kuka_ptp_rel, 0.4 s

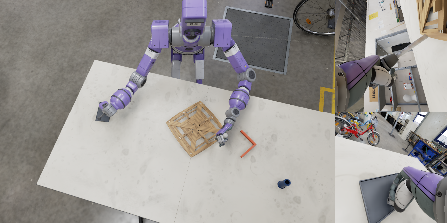R joints 69 28 23 57 -32 -109 102, 433 -591 -3, 4 -5 -100, -82 -57 0, 0, tips 18 40 105, 19 54 106, 7 45 66, -10 42 58. L joints 70 39 -43 84 -12 -5 -3, 735 197 154, 96 20 -22, -26 90 -34, 0, tips 35 -64 102, 20 -38 66, 6 -38 66, -10 -35 60. Torso joints 357. Base. Camera 1170 -88 1689, -40 -4 -92, -1 100 -3

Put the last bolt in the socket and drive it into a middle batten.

R: PTP_REL {A1 0.43, A2 0.23, A3 -0.36, A4 0.38, A5 -0.05, A6 -0.44, A7 -0.72}
R: GRIP(0.2)
R: SET_index({index_x 0.0, index_y 1.0, index_z 0.0})
